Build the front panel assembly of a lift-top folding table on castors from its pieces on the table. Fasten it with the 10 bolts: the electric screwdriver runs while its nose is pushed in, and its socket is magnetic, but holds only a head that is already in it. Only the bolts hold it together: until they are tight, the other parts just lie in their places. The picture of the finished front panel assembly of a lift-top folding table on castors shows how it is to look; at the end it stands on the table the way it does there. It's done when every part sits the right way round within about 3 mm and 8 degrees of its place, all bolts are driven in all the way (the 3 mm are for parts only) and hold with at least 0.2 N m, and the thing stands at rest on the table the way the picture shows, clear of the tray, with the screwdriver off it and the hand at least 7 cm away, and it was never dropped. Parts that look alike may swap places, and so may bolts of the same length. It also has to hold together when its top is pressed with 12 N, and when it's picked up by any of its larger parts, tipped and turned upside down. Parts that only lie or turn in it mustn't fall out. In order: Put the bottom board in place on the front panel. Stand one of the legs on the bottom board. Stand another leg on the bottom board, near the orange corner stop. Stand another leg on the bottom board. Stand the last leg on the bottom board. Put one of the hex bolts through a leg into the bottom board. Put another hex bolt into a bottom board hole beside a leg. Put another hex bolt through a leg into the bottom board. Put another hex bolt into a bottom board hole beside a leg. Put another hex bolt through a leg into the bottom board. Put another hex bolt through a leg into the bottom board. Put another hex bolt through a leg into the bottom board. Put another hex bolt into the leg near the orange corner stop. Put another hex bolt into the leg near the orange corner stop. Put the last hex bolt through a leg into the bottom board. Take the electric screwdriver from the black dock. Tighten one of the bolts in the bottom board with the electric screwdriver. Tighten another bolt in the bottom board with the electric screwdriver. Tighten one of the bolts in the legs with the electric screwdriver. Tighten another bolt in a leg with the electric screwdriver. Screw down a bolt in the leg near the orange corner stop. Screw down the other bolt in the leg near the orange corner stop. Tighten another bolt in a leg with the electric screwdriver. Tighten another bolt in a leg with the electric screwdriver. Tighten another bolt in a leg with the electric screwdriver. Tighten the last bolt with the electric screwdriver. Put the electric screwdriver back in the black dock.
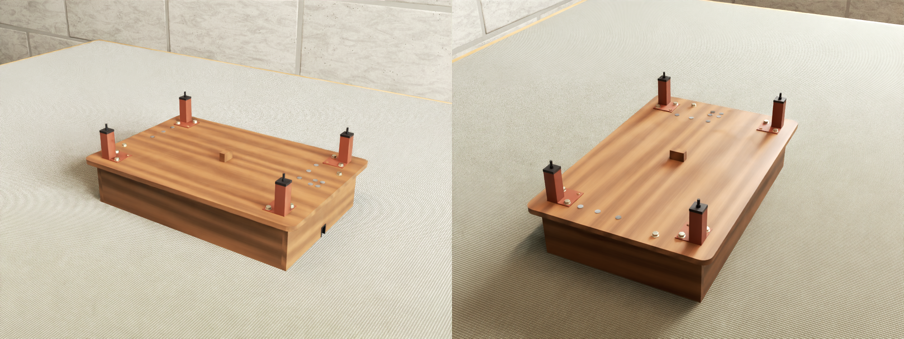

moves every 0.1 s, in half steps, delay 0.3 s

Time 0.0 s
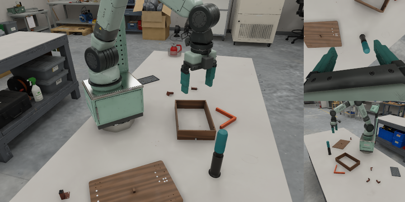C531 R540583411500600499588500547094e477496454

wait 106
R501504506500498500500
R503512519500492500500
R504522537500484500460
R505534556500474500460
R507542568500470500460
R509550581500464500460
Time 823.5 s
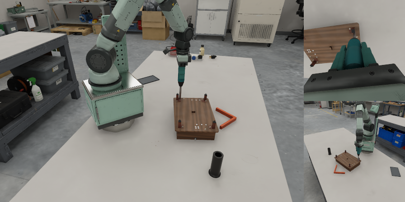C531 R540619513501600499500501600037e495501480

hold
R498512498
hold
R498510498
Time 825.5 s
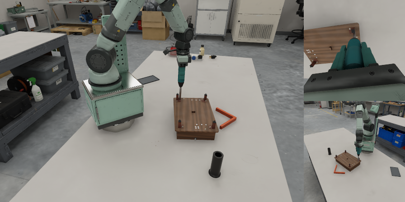C531 R540620513500600499500501600037e495501480

hold
hold
R498512498
hold
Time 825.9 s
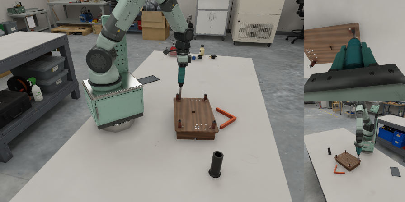C531 R540620513500600499500501600037e495502480

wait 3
Re495498534
hold
hold
R498510498
R499502496502500500500
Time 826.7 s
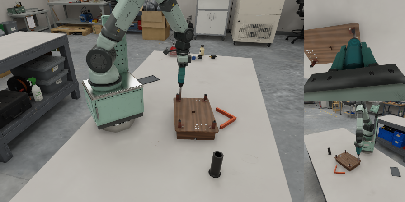C531 R540620513500600499500501600037e494501484

R500494490506498501500
R499496480514498500500
R499504469524500500500
R500506462528500501500
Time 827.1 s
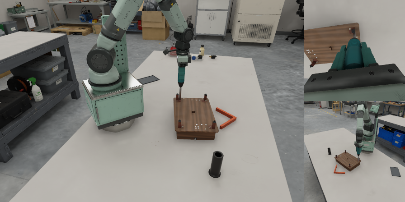C531 R540619512500600500500500600037e493500482

R501508460530500501500
R499510459530502501500
R498512463526502500500
R498508473518500499500
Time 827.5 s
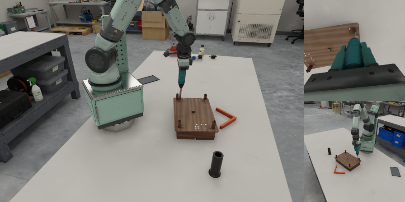C531 R540620505500598520499480598037e493501464

R499504484508500499500
R501496492502500500500
R500490498
R500484502496498499500
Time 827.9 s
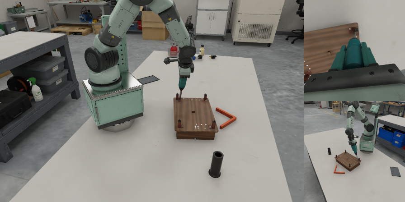C531 R540622498501592539500461592037e493506449

R499482504496500499500
hold
hold
R502498500
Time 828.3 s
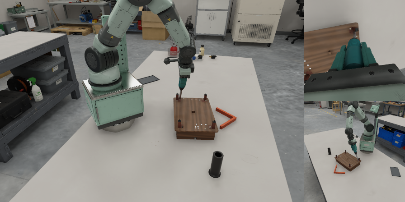C531 R539620498501592538499462592037e492505450

hold
hold
hold
hold
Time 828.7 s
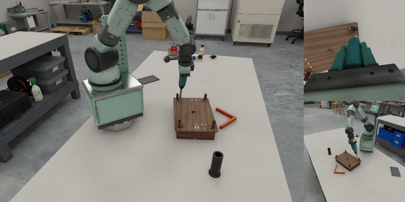C531 R540619498501593537500463593037e491504451

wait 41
R499486504496500499500
R500468512490500500500
R504448523480500501500
R513434533474500500500
R542446531474500500500
R579472527476500500500
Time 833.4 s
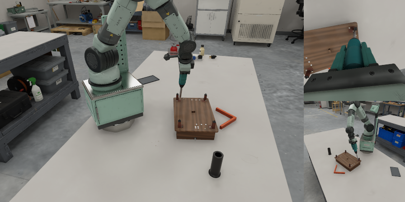C531 R540614500501595532500468595037e487499460

R595490524480500499500
R594498519482500499500
R583500515486500500500
R569500511488500498500
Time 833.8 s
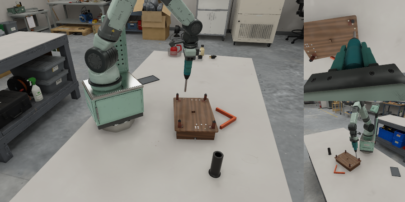C531 R552605506500599512500488599037e494501472

R551500508490500498500
R533500507494500499500
R519500505
R510498502
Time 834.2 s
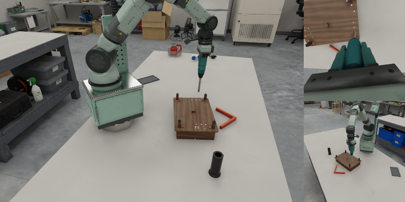C531 R569605509501600501500499600037e505509478

R504498499
R502498500498500500500
hold
hold
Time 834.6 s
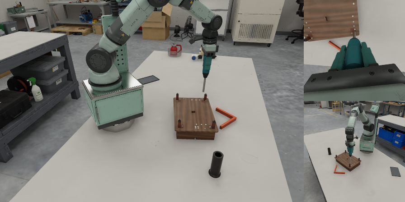C531 R573605510501600500500500600037e506511479

hold
hold
R500498500
hold
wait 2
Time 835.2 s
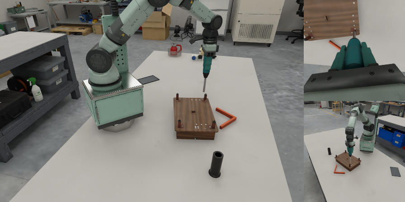C531 R573605510501600499500501600037e506511479

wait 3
R500500500
R500514502
R497532504500500502500
R497540504
R499536504502500500500
R500530502
R500520500
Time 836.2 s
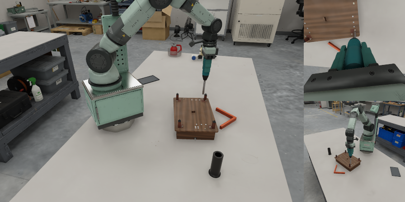C531 R572612511500600499500501600037e509513480

R500510500
R500504500
R500502500500492500500
R500502500500480500500
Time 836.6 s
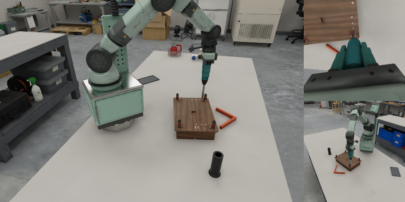C531 R572617511500600500500500600037e511515480

R500502500500452500500
R500502500500424500500
R500502498500412500500
R500502498500414500500
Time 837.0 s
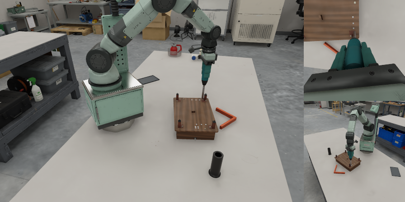C531 R572617511500600499480501598037e512516479

R498500498500444500500
R498500498500486500500
R502498500500532500500
R502496498500570500500
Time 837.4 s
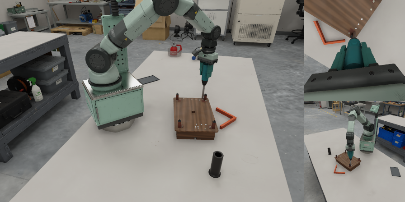C531 R572618511500600499430501572037e513518474

R500496500500588500500
R500496500498588500500
R500498500498564500500
R500498500500538500500
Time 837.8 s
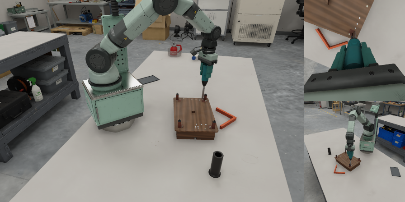C531 R572618511500600500467500595037e512516477

R500498498500516500500
hold
hold
R500498500
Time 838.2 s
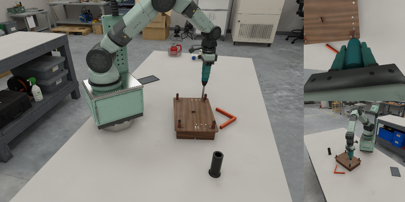C531 R572618511500600499500501600037e511515480

hold
hold
hold
hold
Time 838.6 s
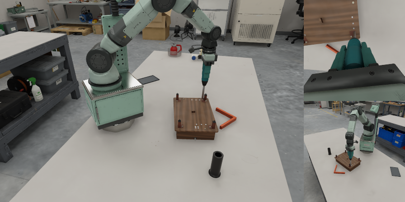C531 R572618511500600499500501600037e511515480

hold
hold
R500500500
R500504500
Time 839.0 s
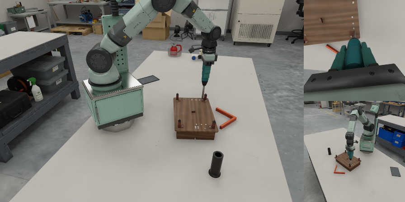C531 R572618511500600499500501600037e511515480

R500510500
R500514500
hold
R498510498
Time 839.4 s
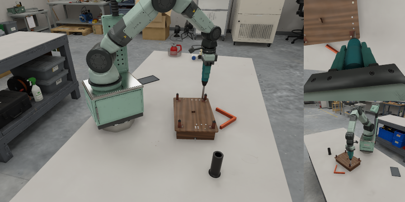C531 R573618511500600499500501600037e511516480

hold
R498512498
hold
hold
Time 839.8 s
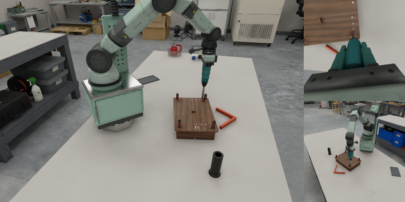C531 R572619511500600500500500600037e512516480

R500512500
R500514500
hold
hold
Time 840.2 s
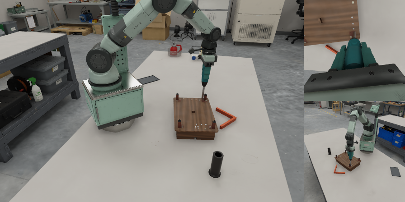C531 R573619511500600499500501600037e512516480

R498512498
hold
R498514498
hold
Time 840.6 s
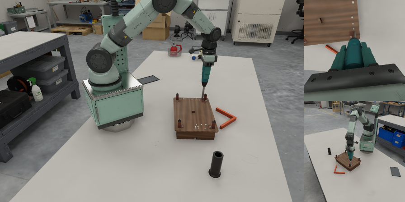C531 R573619511500600499500501600037e512516481

hold
hold
hold
hold
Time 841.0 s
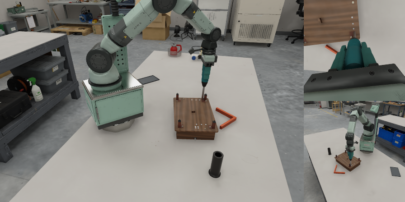C531 R573619511500600499500501600037e512516480

hold
hold
hold
R498514498
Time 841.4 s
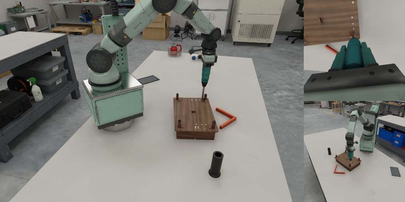C531 R573619511500600499500501600037e512516480

hold
hold
hold
hold
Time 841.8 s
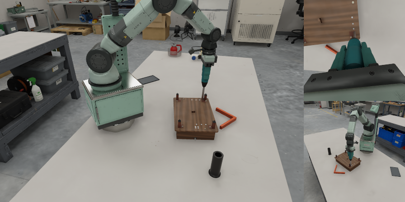C531 R572620511500600500500500600037e512516480

hold
hold
R500514500
hold
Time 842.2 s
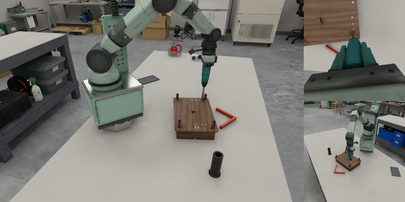C531 R572620511500600500500500600037e512516480

hold
hold
hold
hold
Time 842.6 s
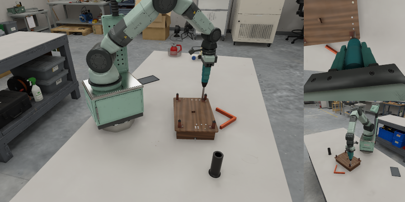C531 R573620511499600499500501600037e512517481

R498514498
hold
hold
hold
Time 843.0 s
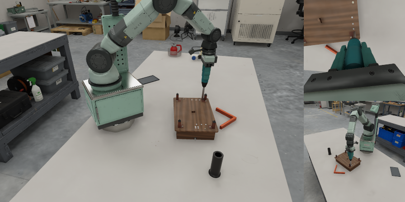C531 R573620511500600499500501600037e512517481

hold
hold
hold
hold
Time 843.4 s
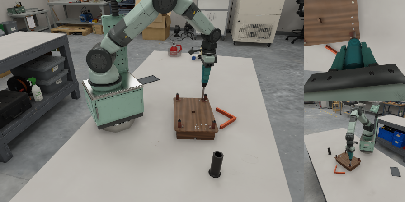C531 R572620511500600499499501600037e512517481

hold
hold
hold
hold
hold
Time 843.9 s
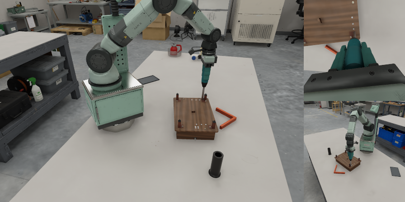C531 R572620511500600499500501600037e512517481

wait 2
Re497498530
hold
R498514500
R498510498
R499502494502500500500
R501500484510500500500
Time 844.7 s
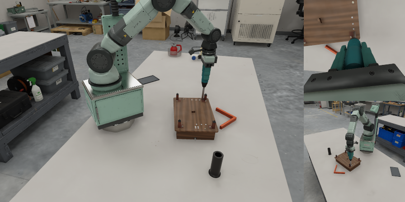C531 R573620511500600499500501600037e511516484

R500504474518500499500
R500506464524500500500
R499510457530502501500
R499512457530502501500
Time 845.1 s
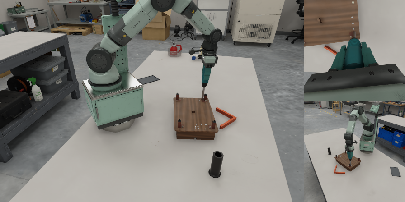C531 R572619508500600506500494600037e511515481

R499514459528500501500
R499512469522500500500
R500510478514500500500
R500504488506500501500
